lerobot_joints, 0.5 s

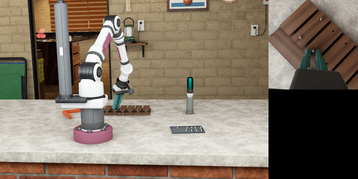R joints 16 42 111 50 30 -118, 435 -31 38, 29 30 -91, 67 -74 -3, 11. Camera -1460 -347 487, 98 11 -18, 11 -99 -2
{"j1.pos": 16.1, "j2.pos": 42.0, "j3.pos": 110.7, "j4.pos": 49.9, "j5.pos": 30.2, "j6.pos": -117.7, "grip.pos": 14}

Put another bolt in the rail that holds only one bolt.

{"j1.pos": 16.6, "j2.pos": 39.2, "j3.pos": 111.3, "j4.pos": 44.8, "j5.pos": 31.7, "j6.pos": -112.9, "grip.pos": 13}
